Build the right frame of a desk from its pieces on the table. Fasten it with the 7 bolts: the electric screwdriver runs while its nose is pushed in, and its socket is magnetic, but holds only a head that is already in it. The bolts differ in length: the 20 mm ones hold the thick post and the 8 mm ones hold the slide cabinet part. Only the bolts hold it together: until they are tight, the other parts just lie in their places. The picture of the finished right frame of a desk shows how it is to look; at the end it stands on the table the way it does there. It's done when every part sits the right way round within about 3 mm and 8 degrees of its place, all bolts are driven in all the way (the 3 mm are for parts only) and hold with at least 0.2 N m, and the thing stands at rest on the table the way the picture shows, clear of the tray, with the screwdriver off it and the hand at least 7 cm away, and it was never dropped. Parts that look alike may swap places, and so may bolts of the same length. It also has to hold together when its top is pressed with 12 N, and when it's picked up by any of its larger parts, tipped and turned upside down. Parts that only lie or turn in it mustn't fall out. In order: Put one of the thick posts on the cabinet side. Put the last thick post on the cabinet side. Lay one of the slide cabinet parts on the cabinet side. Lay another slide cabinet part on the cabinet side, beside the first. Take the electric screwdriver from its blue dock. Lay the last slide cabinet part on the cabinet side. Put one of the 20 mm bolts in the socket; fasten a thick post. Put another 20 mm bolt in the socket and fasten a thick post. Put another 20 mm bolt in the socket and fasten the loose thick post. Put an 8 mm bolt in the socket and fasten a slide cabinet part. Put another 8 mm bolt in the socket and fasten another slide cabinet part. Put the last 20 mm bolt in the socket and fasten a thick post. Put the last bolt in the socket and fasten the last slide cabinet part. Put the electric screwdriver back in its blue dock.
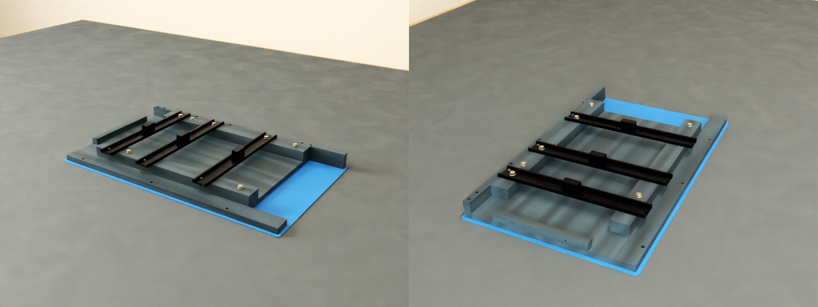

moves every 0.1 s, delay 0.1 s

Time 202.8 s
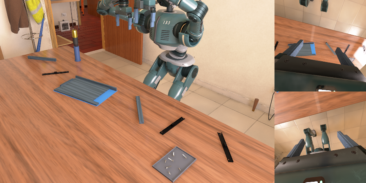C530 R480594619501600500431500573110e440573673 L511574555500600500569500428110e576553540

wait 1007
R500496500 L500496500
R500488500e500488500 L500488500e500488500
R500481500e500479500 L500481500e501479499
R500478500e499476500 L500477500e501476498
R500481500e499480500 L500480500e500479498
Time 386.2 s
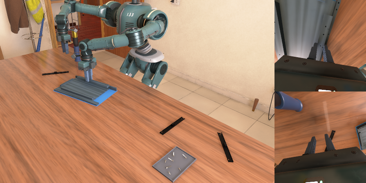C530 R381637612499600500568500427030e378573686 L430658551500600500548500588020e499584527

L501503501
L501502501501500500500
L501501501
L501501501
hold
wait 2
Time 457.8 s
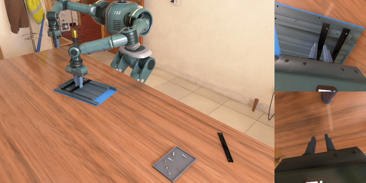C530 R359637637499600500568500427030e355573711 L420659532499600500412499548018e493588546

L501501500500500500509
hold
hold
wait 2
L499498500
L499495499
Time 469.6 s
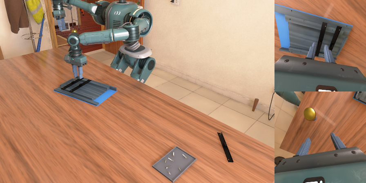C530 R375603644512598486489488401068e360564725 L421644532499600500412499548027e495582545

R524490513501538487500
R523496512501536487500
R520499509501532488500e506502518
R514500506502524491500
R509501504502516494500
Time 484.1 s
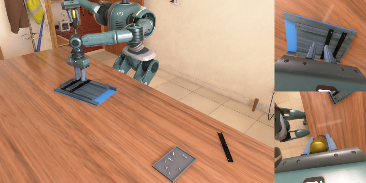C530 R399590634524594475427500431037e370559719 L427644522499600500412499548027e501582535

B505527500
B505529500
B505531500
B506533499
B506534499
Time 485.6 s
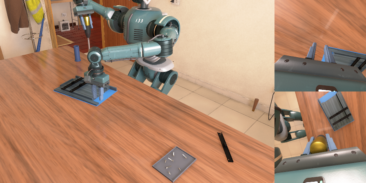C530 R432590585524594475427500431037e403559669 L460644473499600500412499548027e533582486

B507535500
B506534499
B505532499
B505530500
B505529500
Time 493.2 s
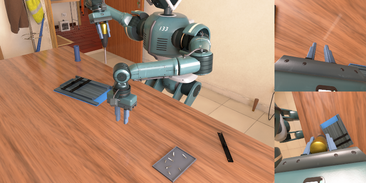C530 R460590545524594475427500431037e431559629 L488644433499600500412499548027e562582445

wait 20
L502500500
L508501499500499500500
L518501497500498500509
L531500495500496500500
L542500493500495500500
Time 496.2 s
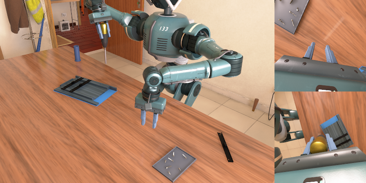C530 R460590545524594475427500431037e432559629 L522645427499600500406499535036e597583446

L551503495500493499500
L553503494500493500500
L553502493500494500500
L551501493500494499500
L551501492500494499500
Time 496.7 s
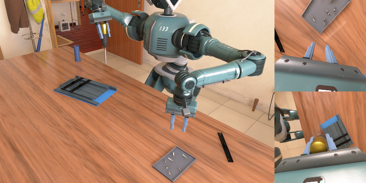C530 R460590545524594475427500431037e432559629 L551647424499600500403499524036e621586456

L552503492500494500500
L553505493501494500500
L553504493500494500500
L551502493500494499500e523506525
L545501493500494499500
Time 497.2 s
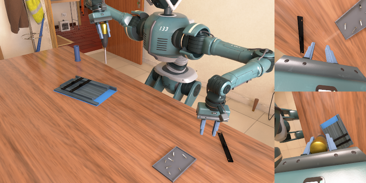C530 R460590545524594475427500431037e432559629 L580648419499600500401499512036e637588470

L537502494500495500500
L527502495500497500500
L517501497500498499500
L507500499
hold
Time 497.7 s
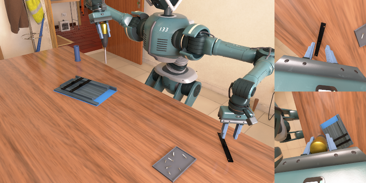C530 R460590545524594475427500431037e432559629 L595649417500600500400500505036e641589476

hold
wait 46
L500501500
L500506500
L500512500500500501500
L500518501e500504500
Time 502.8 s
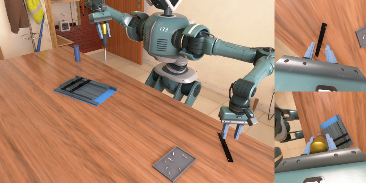C530 R460590545524594475427500431037e432559629 L595651417500600500400500505036e641589476

Re500498501 L501523502
L502524502e499501499
L501521501500500501500
L500516501
L500510500
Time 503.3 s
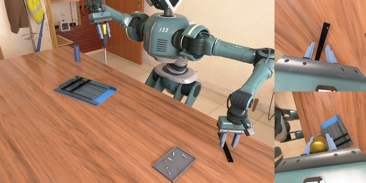C530 R460590545524594475427500431037e432560629 L595663417498600500400498505036e641589475

L501506501
L500503501
hold
hold
L500501501500500500464
hold
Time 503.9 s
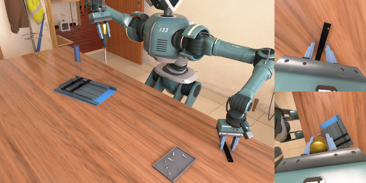C530 R460590545524594475427500431037e432560629 L595664417499600500400499505036e641589475

hold
L499501500
hold
hold
hold
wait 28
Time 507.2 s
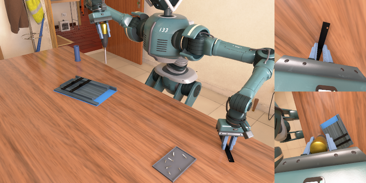C530 R460590545524594475427500431037e432560629 L595664418499600500400499505018e641589475

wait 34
R498500501 L499500500
R495502502 L499497500
R491505505 L499489501
R486506509 L498478502
R481508512 L494472505
R476511513 L487472510501501500500
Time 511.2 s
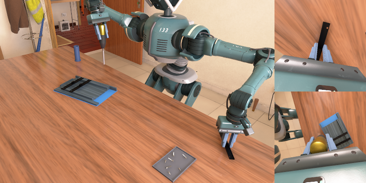C530 R455592548524594475427500431037e432564633 L594658418498600500400498505018e642589476

R473514513 L478477516501502500500
R472516514 L469486522500502500500
R473517515 L463495526500502500500
R473517514 L460499529501503500500
R475515513 L460500529501503500500
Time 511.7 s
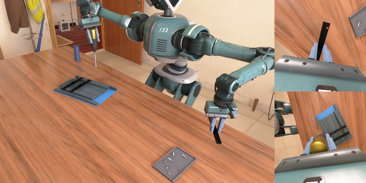C530 R441601556524594475427500431037e433573641 L579650430499600500400499509018e639588473

R479511511 L461499529500502500500
R484508509 L460499530500502500500
R490505506 L458498531500503501500
R495502503 L457497530500503501500
L458497530501503500500
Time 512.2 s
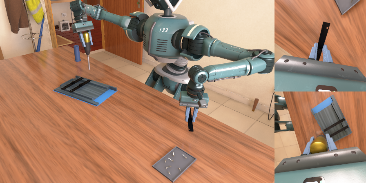C530 R432607561524594475427500431037e434576644 L557649447499600500401499514018e628588462

R499499501 L459498530501503500500e463498473
L460498530500503500500
L461498530e458496477
Re500501499 L461499531500502501500
L459499530500503501500e448496481
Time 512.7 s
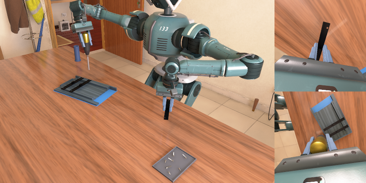C530 R431607561524594475427500431037e434575645 L534647464499600500402499518018e605588448

L457499529501503500500
L457497528500503500500
L458499532500503500500e442498494
Re500503498 L458497532500503501500
L458499530500503501500e444497504
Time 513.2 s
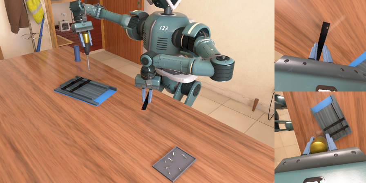C530 R431607561524594475427500431037e434575645 L511647481500600500403500524018e573587444

L457500528500503500500
L457498526500503500500
R501499500 L458500526501504501500
L456499526501505501500
L456497525500505501500
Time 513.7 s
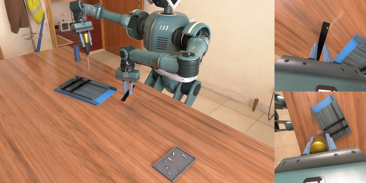C530 R432607561524594476427500431037e434575645 L487647496500600501405500531018e544587452

L456496524500505501500
L455497523500505501500
L455499521500505500500
L456500521500505500500
L456500523500505501500
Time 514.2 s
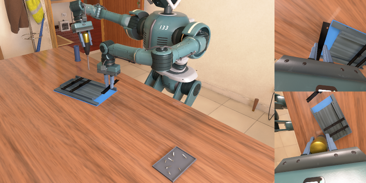C530 R432607561524594476427500431037e434575645 L462646510501600500408500540018e521587469

L458501523500505501500
L460504520500505501500
L467509515500504501500
L478514510500503501500
L487518505
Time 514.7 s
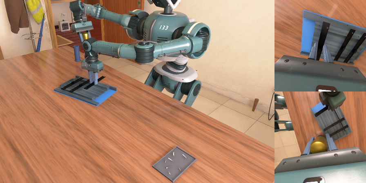C530 R431607561524594476427500431037e434575645 L442648521500600501412500547018e508589489

L494520502
L498517501
L499512501
L499507500
hold
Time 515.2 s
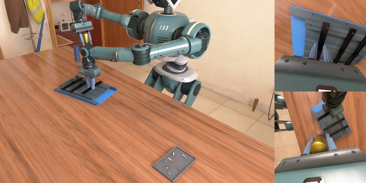C530 R432607561524594475427500431037e434575645 L439657523500600501412499548018e507593492

hold
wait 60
L500500500
L499501500
L499503500
L499504499499500500500
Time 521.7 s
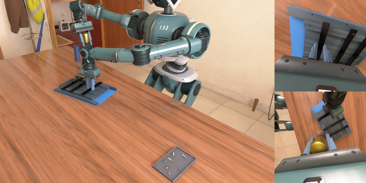C530 R432607561524594475427500431037e434575645 L439658523500600501412499548018e507594492

L499504499
L500503500
L500502501
L500503501
hold
